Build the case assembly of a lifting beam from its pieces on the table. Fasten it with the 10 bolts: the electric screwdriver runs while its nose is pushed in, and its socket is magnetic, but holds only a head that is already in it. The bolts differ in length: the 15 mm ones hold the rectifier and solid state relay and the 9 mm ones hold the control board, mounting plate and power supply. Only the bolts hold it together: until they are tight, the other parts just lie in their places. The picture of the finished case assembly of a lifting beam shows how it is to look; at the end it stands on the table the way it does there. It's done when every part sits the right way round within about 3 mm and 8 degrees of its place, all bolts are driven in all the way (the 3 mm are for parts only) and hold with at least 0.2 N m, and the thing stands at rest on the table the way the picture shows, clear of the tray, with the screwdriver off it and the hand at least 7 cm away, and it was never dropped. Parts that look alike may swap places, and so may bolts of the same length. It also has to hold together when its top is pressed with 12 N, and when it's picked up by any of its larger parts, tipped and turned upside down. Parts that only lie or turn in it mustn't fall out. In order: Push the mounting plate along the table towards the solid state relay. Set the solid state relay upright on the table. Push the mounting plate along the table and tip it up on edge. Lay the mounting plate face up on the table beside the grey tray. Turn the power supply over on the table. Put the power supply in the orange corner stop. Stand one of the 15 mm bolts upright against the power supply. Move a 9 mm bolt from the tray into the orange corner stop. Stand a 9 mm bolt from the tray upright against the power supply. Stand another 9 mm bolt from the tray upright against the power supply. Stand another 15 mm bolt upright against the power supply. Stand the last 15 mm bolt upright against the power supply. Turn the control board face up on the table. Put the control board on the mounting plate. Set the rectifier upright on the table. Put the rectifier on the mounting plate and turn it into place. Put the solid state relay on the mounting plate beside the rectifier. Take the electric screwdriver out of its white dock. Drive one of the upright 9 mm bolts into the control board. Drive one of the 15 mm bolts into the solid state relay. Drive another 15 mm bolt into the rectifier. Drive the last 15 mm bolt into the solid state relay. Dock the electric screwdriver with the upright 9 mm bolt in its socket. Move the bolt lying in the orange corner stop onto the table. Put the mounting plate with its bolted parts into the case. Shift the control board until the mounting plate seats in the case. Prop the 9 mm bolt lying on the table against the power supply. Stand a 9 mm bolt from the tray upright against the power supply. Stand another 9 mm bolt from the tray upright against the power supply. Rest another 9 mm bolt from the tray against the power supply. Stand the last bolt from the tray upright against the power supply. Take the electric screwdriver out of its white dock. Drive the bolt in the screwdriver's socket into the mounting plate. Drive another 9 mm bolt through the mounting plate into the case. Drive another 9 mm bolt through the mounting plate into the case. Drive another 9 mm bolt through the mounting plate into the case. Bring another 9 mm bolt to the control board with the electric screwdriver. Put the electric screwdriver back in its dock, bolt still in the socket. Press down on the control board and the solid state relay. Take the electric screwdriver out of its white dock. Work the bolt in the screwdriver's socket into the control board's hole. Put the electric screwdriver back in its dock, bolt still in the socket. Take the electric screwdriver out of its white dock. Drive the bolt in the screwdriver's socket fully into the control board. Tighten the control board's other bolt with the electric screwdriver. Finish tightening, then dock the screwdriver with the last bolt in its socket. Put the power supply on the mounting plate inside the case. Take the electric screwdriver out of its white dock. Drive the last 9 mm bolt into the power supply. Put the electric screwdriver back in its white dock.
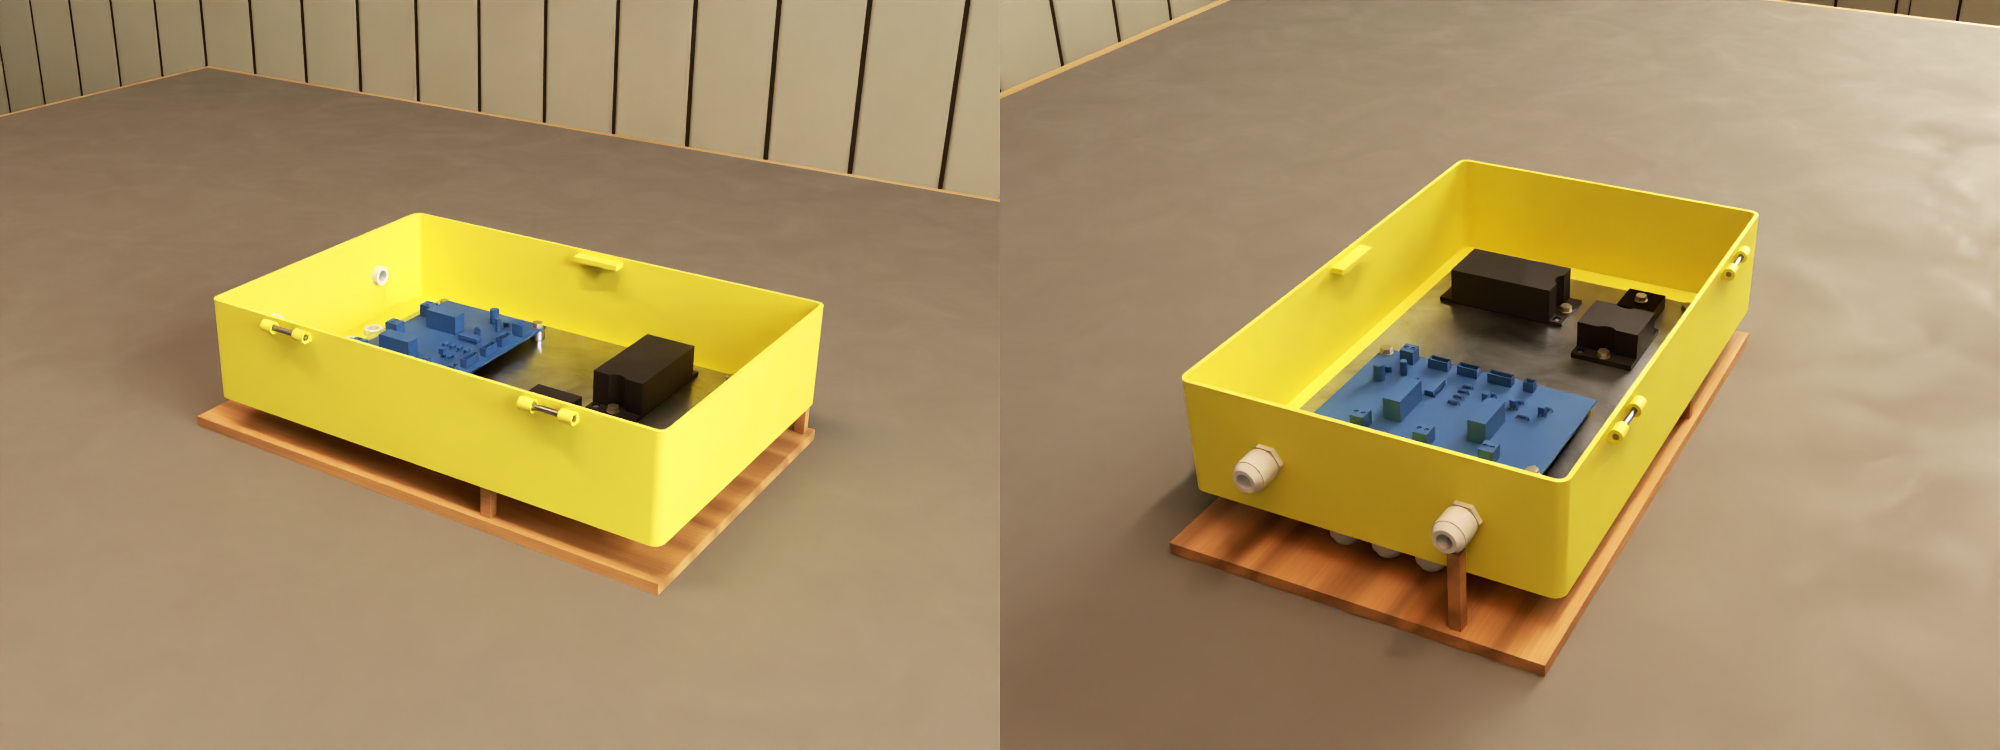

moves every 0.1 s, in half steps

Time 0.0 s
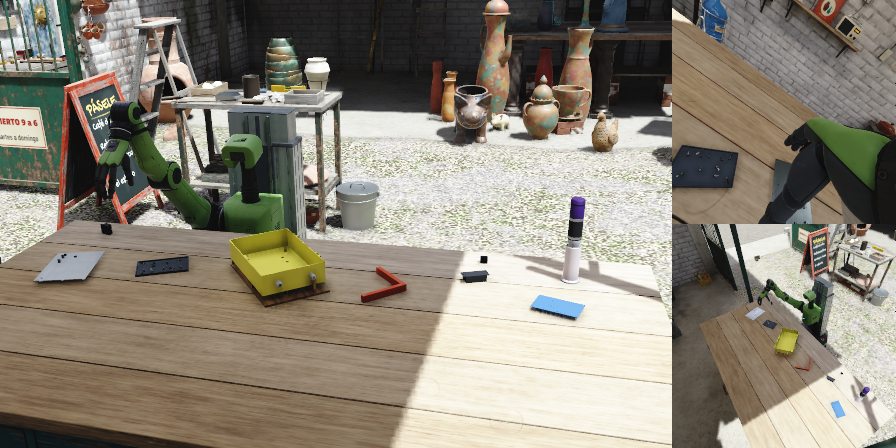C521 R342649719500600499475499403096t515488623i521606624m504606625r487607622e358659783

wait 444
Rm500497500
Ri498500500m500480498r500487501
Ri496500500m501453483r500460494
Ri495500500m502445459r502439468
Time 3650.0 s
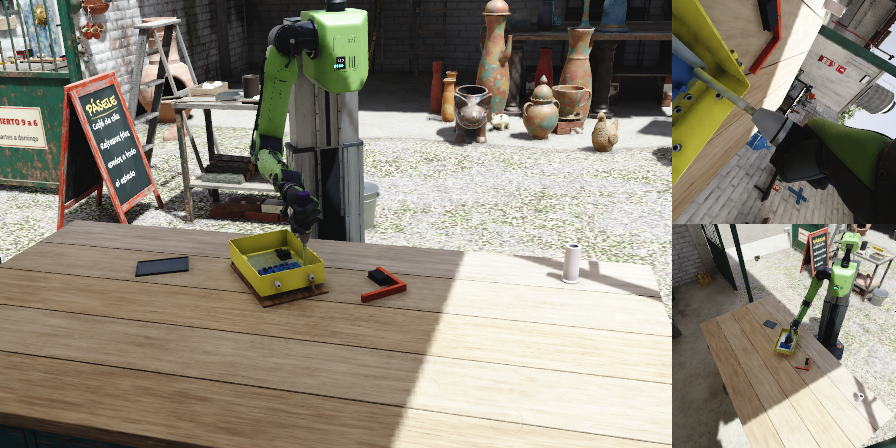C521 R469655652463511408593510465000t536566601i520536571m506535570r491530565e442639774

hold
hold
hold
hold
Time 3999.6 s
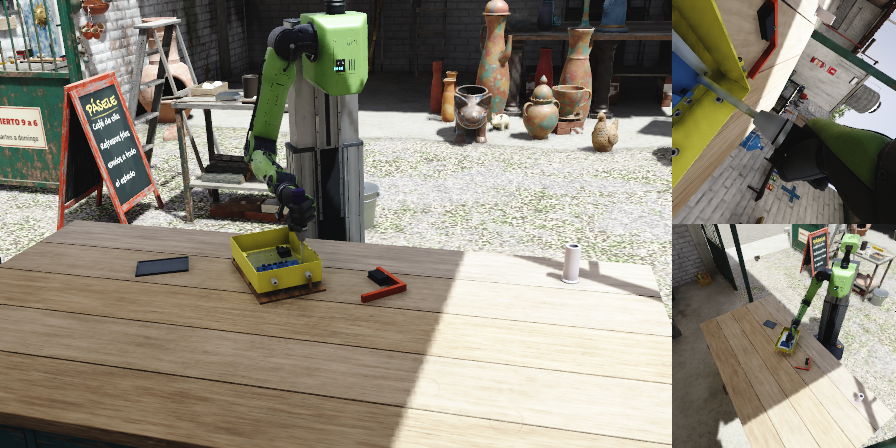C521 R467656658467508406594505467000t537565602i519535573m506533571r491529566e437641780

hold
hold
hold
hold
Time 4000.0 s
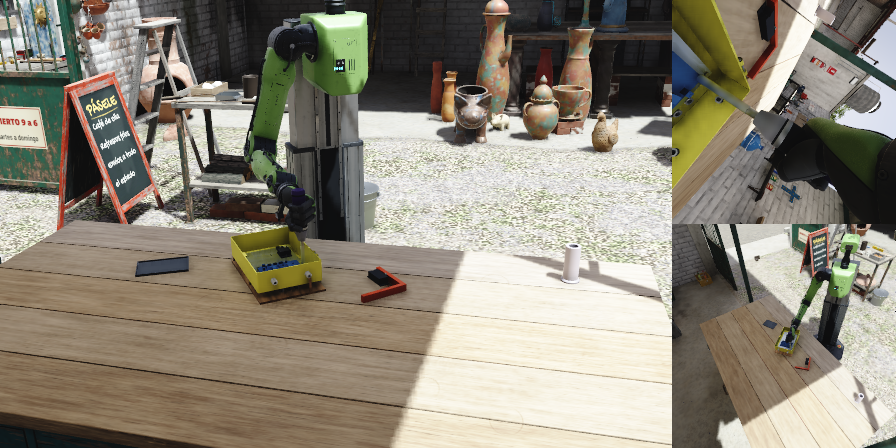C521 R467656658467509406594505467000t537565602i519535573m506533571r491529566e437641780

Ri503509479
hold
hold
hold
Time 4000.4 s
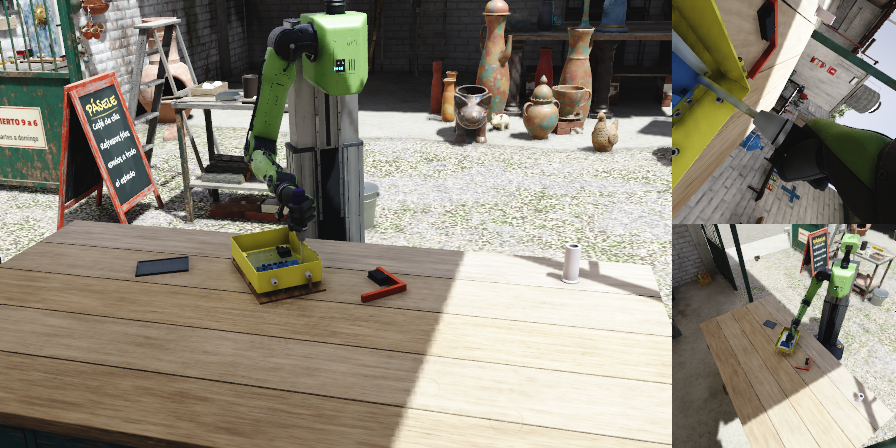C521 R467656658467509406594505467000t537565602i520534573m506533571r491529566e437641780

hold
hold
hold
Rm499512485
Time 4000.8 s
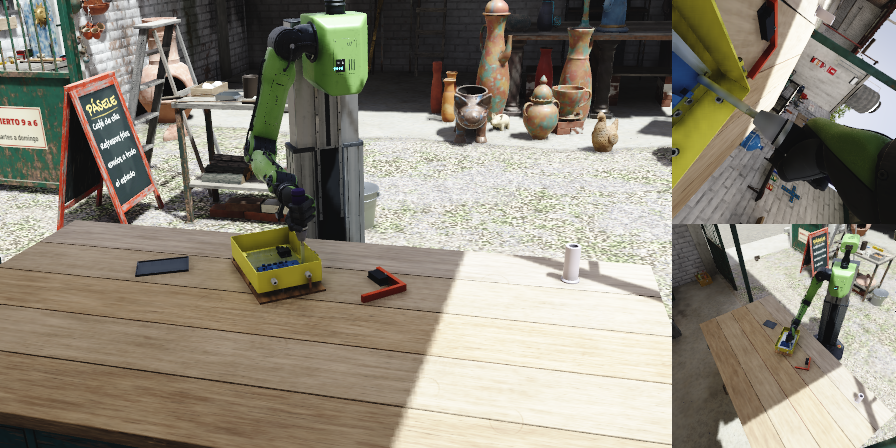C521 R467656658467508406594505467000t537565602i520534573m506533571r491529566e437641780

hold
hold
hold
hold
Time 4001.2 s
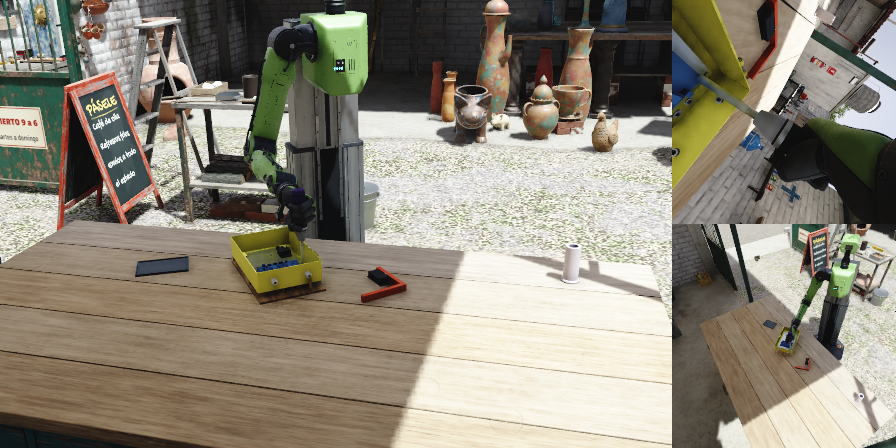C521 R467656658467509406594505467000t537565602i520534573m505533571r491529566e437641780

hold
Rm500512485
hold
hold
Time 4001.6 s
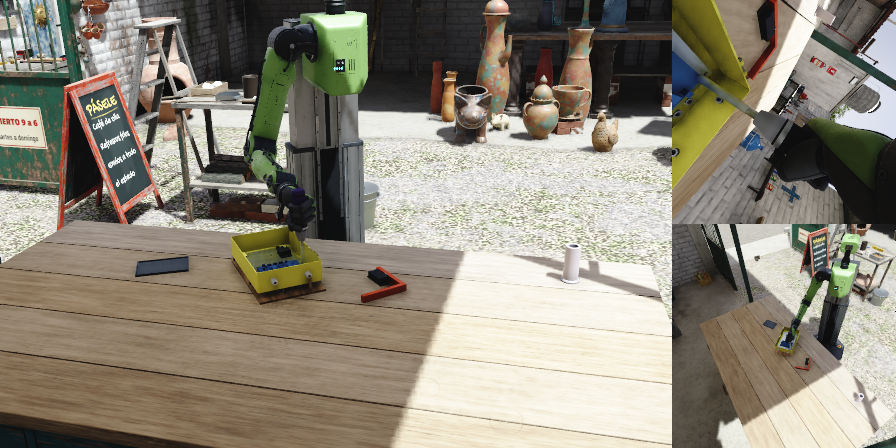C521 R467656658467509406594505467000t537565602i520534573m505533571r491529566e437641780

Rt497504498
Rm501512486
hold
hold
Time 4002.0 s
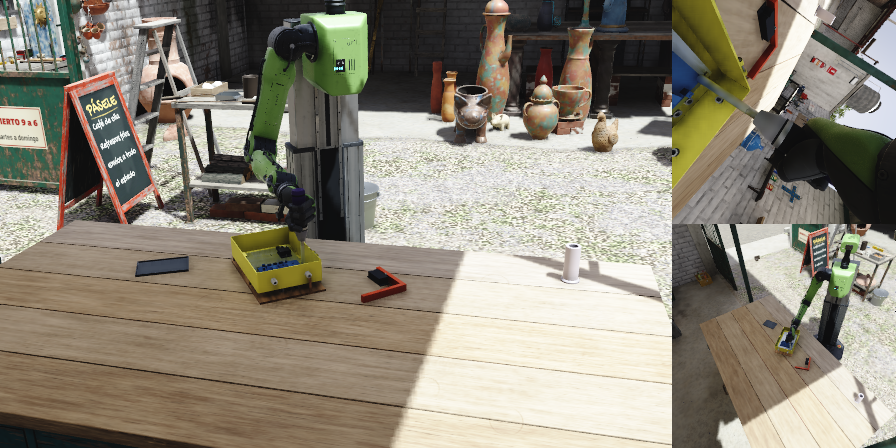C521 R467656658467509406594506467000t537565602i520534573m506533572r491529566e437641780

hold
hold
hold
hold
